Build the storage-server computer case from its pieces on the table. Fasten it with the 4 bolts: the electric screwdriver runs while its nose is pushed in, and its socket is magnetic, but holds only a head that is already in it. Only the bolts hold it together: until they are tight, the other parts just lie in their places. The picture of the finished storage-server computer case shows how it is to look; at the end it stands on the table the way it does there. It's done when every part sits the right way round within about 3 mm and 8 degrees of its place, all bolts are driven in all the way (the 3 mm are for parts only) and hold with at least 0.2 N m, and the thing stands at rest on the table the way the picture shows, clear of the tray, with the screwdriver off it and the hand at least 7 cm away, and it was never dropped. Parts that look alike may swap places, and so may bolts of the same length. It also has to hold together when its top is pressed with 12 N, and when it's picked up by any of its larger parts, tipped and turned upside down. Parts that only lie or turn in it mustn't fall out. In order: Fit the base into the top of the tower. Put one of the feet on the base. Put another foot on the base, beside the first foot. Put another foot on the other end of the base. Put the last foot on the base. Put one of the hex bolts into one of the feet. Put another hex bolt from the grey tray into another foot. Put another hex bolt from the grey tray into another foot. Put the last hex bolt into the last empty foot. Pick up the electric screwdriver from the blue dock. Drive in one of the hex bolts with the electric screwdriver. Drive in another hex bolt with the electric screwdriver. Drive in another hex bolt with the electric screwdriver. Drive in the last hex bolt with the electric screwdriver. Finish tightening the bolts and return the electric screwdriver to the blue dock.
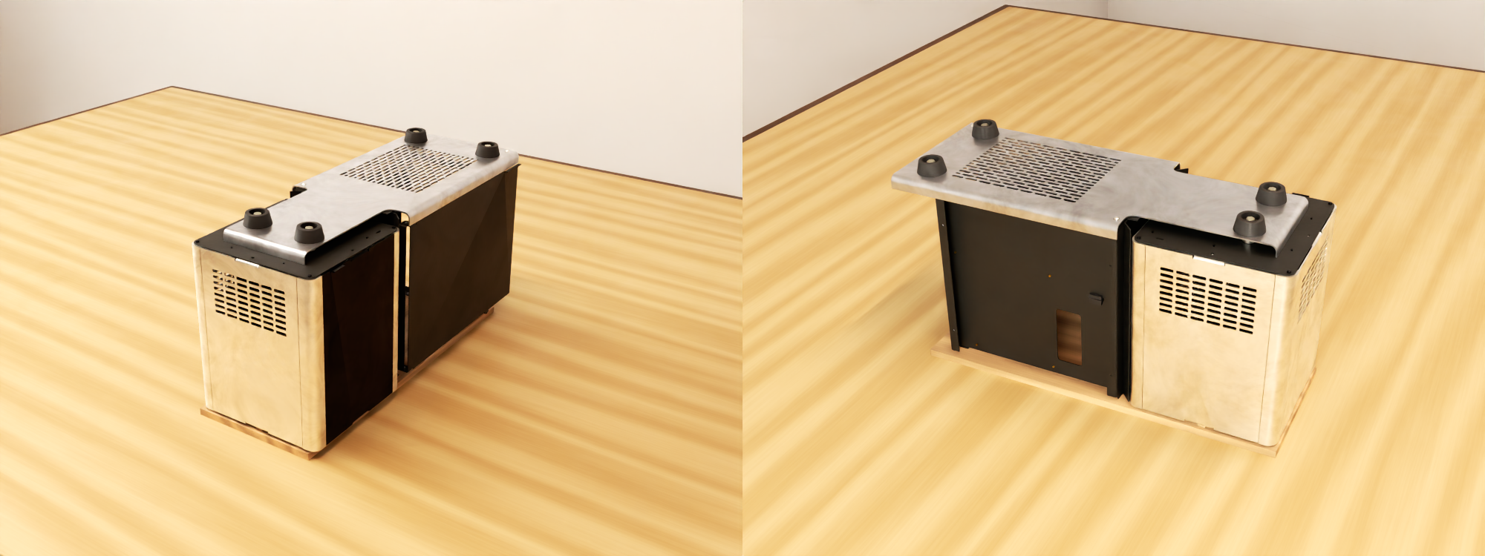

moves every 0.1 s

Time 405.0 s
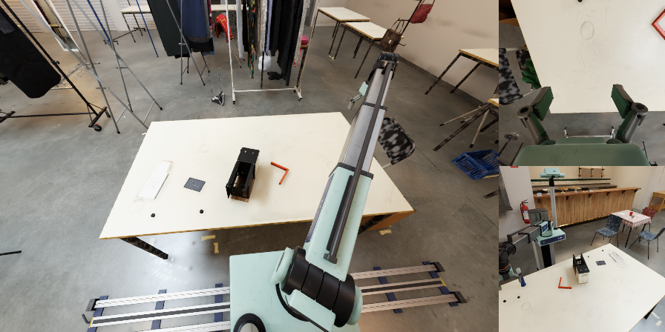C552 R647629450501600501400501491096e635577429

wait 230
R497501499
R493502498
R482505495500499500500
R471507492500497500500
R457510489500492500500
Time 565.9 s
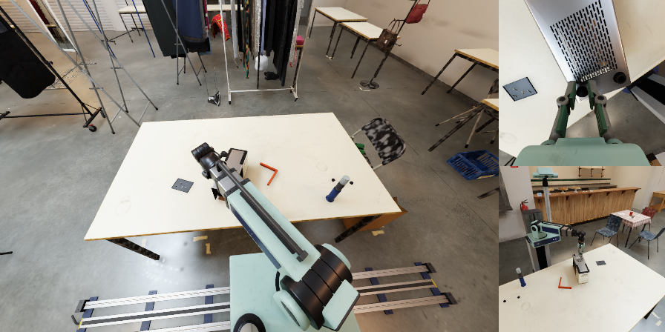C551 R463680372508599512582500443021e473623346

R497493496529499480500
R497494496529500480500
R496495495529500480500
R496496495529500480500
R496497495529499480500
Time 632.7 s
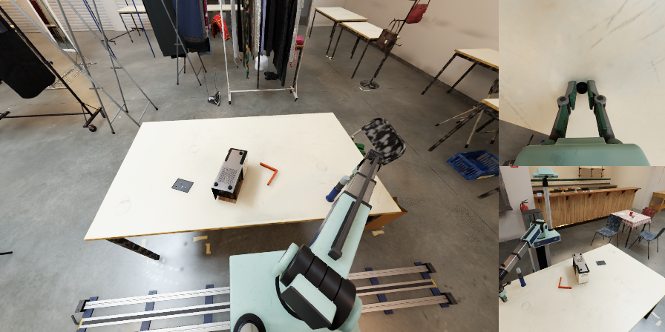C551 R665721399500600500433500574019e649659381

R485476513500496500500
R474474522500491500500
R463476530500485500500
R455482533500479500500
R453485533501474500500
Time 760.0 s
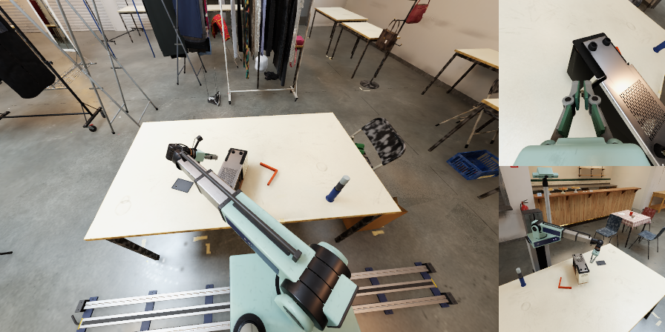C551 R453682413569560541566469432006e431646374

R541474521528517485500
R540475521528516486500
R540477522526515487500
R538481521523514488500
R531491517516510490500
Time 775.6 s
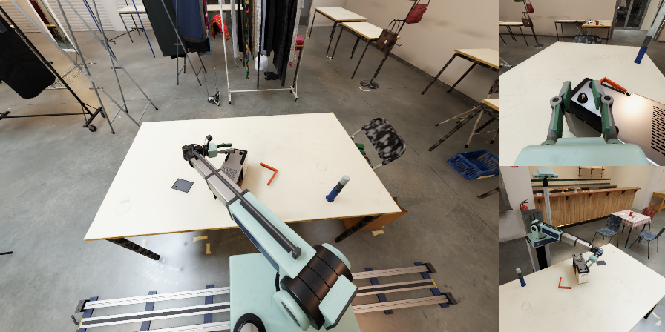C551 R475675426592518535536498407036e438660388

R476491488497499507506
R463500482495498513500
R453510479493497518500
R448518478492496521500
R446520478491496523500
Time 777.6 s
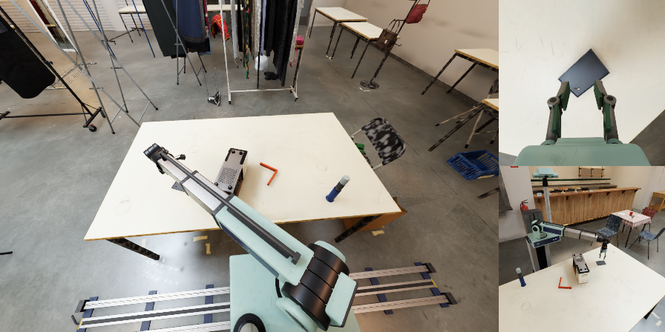C551 R398703392513599508556499417042e409645373

R462528486493498512500
R473527490
R485524494
R493516497
R497510499499500501500
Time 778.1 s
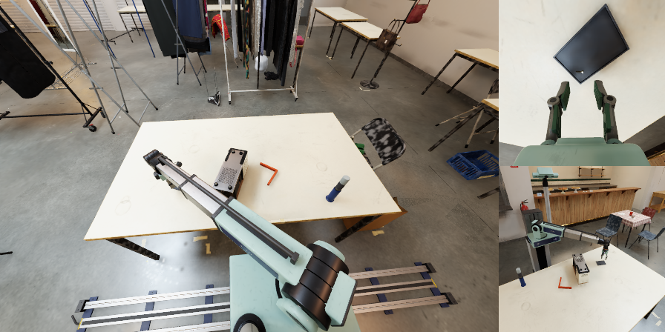C551 R385714387500600500558500418042e404653372

hold
hold
hold
hold
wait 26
R500500500500500500460
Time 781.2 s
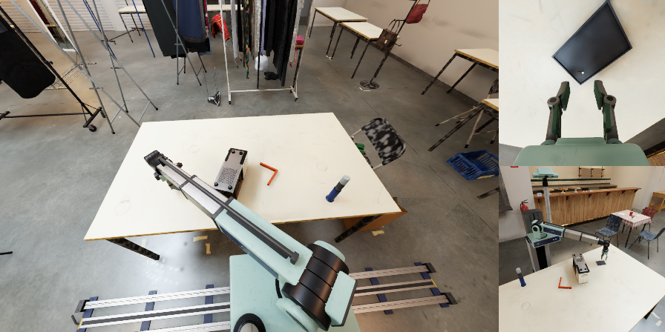C551 R385715387499600499558500418042e404654373

R500501500500500500460
R501503499500500500460
R501507499500500500478
R500510499
R500511499
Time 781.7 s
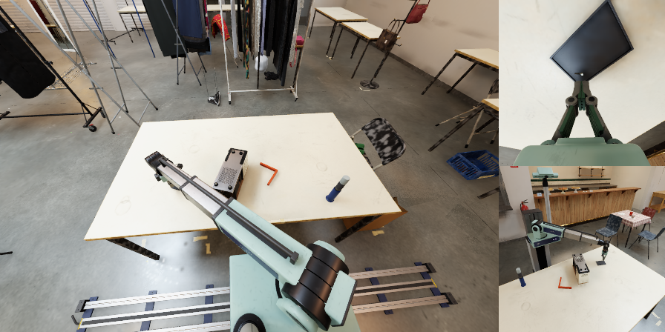C551 R385717387499600499558500418000e404656373

R499510499
R500508499
hold
R500503500
hold
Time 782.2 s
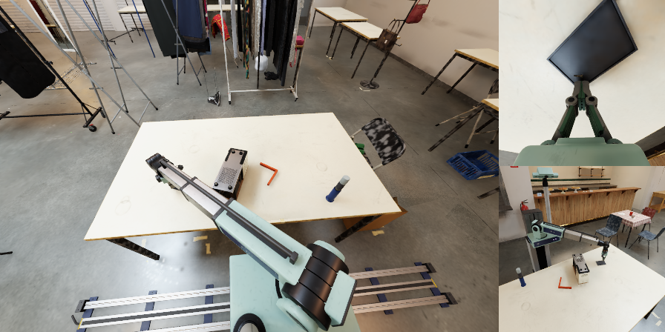C551 R385720387499600499558500418000e404658372

R500501500
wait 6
R500501500
R500502500
R500503500
hold
hold
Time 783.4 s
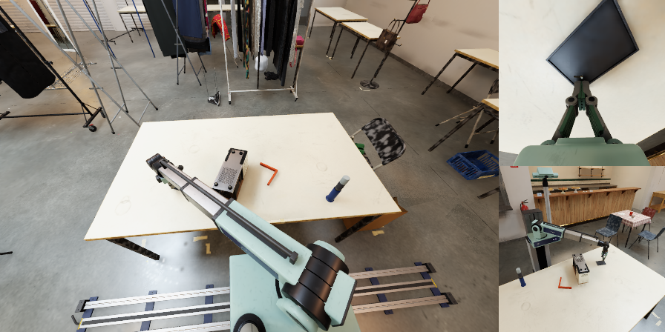C551 R385721387499600499558500418000e404659372

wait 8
R501500501
R503500502
R505500504
R507500505
R507500505
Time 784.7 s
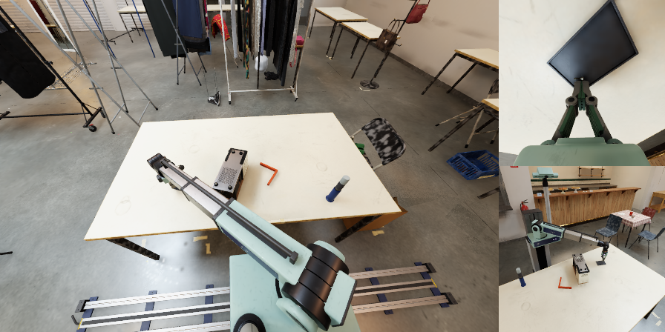C551 R386721388499600499558500419000e405659373

R507500505
R506500504
hold
hold
R501499500
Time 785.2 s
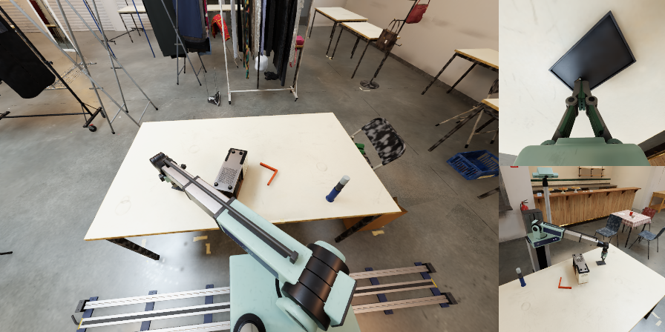C551 R388721389499600499558500418000e407659374

R500496500
R500492500
R499488500
R499486499
R499486499500499500540
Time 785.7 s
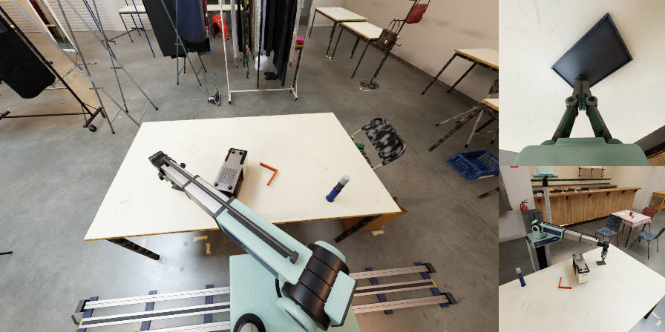C551 R388718389499600499558500418000e407656374

R499489499500499500540
R499493500500500500540
R499497500500500500540
R500499500500500500522
hold
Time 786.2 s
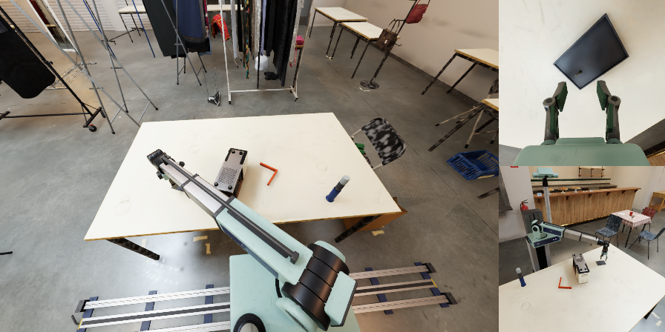C551 R388715389499600499558500419062e407654374

hold
R500500500
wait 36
R502500501
R504500502500502500500
R506500502500508500500
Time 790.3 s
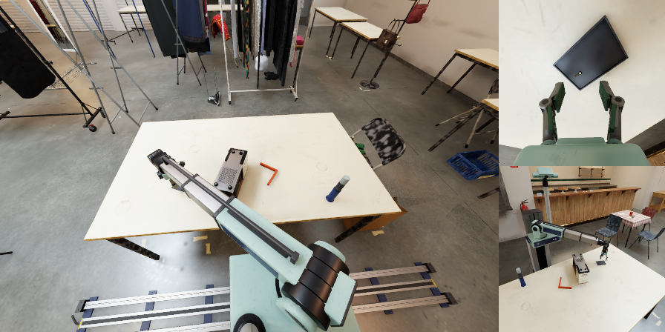C551 R388715389499600500558500419060e407654374

R506500502500516500500
R505501501500524500500
R504501501500530499500
R503501501500533499500
R503500502500534499500
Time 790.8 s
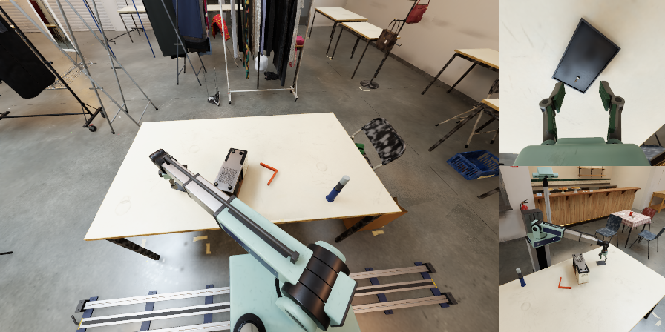C551 R390715390500600500526500403060e409654375

R504500502500534500500
R504500502501534500500
R504500501501532500500
R504500501500529500500
R504500502500523500500
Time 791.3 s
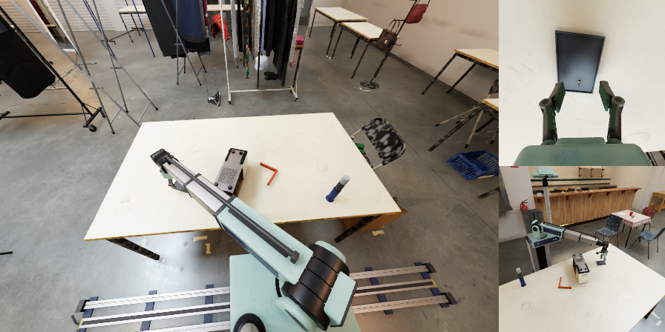C551 R391715390499600500486500401060e410654375

R505500502500516500482
R505500502500509500500
R504500502
hold
hold
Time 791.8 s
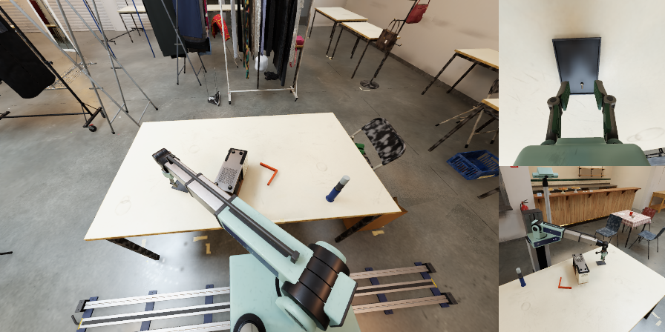C551 R393715391499600500472500404042e412654376

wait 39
R500501500500500500469
R500502500
R500505500
R501508500500499500500
R501511500500498500500
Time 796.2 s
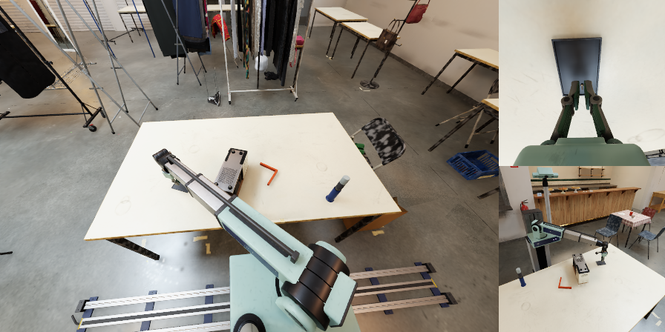C551 R393716391499600500472500404011e412655376

R501512500
R500512500500498500500
R500509499
R500506499
hold
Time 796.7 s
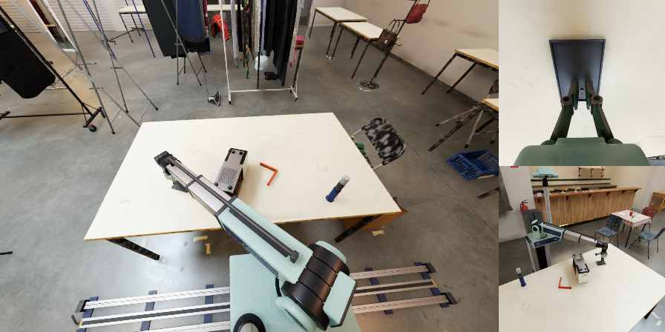C551 R393720391499600500474500403011e412659376

hold
hold
hold
hold
hold
hold
hold
hold
hold
hold
R500500501
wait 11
R500501500
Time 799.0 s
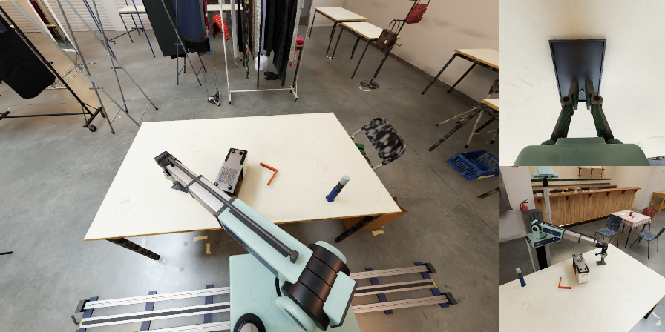C551 R393721391499600500474500403011e412659376

R500503500
R500505500
R500505500
hold
R500500500
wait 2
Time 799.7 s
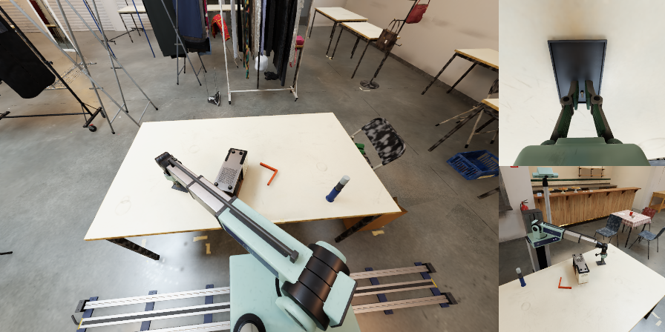C551 R393722391499600500474500403011e412660376

hold
hold
hold
hold
hold
hold
R500500500500500500495
R500500500500500500495
R500500500500500500495
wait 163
R500497500
R501493500500501501500
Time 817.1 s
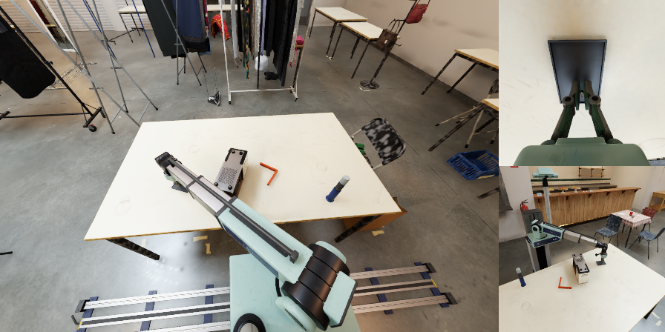C551 R393722391499600500474500403006e412660376

R504482502501502502500
R508471503501505504500
R515461505499512507500
R521457507495519510500
R526460509492525512500
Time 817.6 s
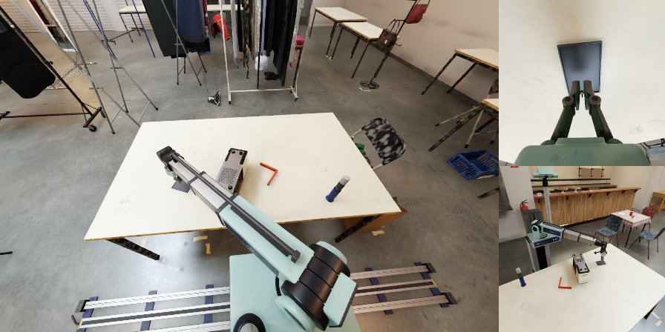C551 R397711393493600500464497407006e419650377

R530466511489528512500
R532472511488530511500
R534476511487531511500
R536478512486531510500
R538479513485530510500
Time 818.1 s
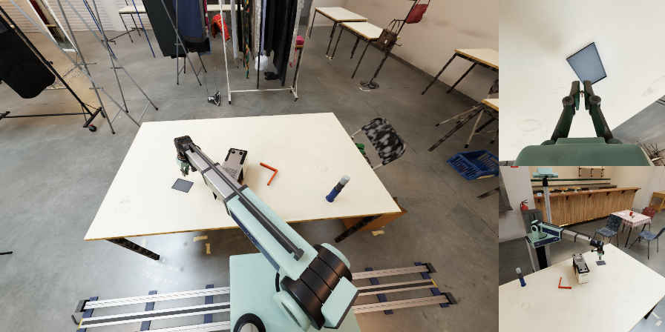C551 R408700397477597491435478427006e440641384

R539480513485530510500
R539481512484529510500
R539480511484529510500
R539480512483529510500
R540480513483529510500
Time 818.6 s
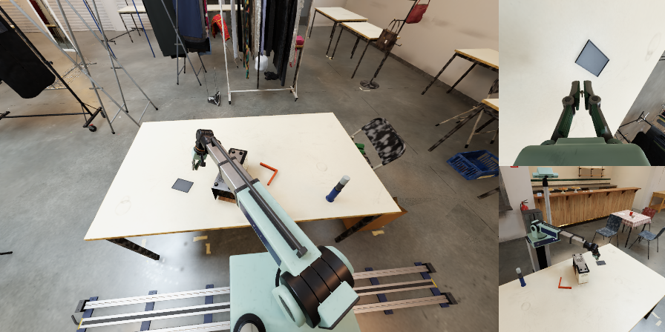C551 R425691402457589484417454469006e463638391

R541480513482528510500
R542480514482528510500
R542479514481527510500
R541480513481527511500
R541480513480526511500
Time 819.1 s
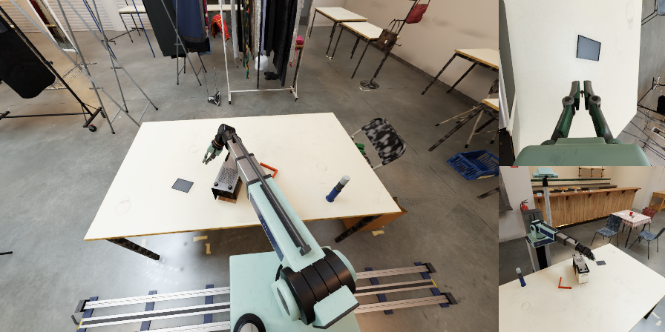C551 R441683408439577483421441515006e486637396

R540480512479526511500
R540480513479526512500
R541480513479525512500
R541480513478524513500
R542480514477523513500
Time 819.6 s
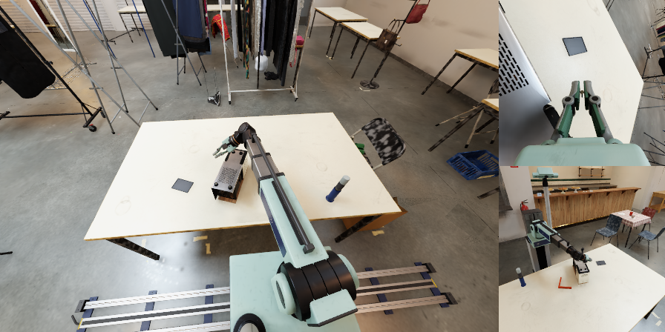C551 R456676413424563487441439553006e509638397

R543480514477523514500
R544479514477522514500
R545479513476521515500
R544481512475520516500
R543484512475519517500
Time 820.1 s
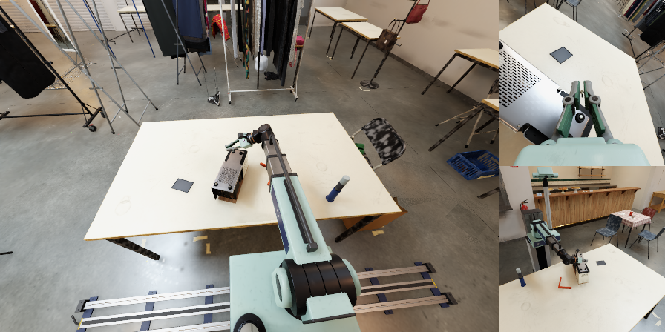C551 R475667419409542496476456587006e530640397

R540489512474518517500
R536495512473516517500
R531506511474514516500
R526515510477511514500
R520523507483508509500
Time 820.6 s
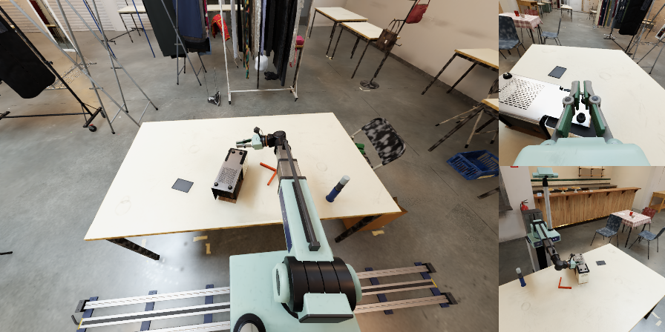C551 R489666423402521505503488599006e545650396

R513524505489504505500
R507520503494502502500
R504513502
R502507501
hold
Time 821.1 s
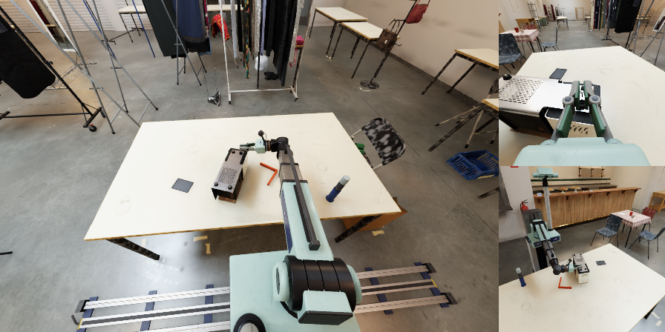C551 R492673425402517507507498600006e548658396

hold
hold
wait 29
R500501500
R500502500
R499504500
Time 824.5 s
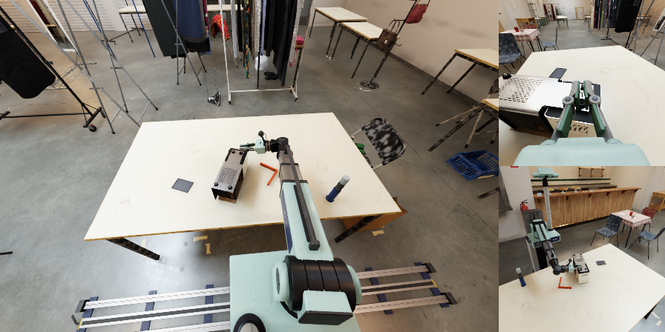C551 R492674425402517507507498600006e548658397

R499508499
R499510499
R500509499
R500507499
hold
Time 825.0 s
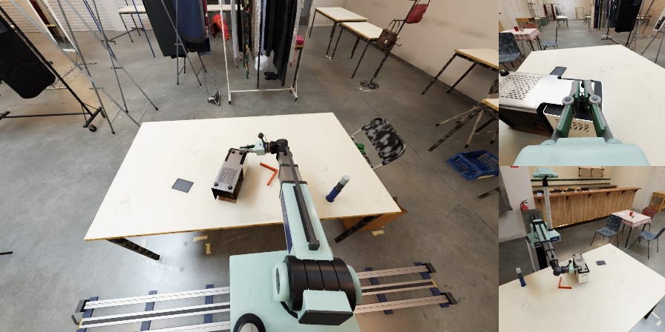C551 R492677424402517507507498600006e548661396

R500502500
hold
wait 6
R500500500501501499500
R500500500501501498500
hold
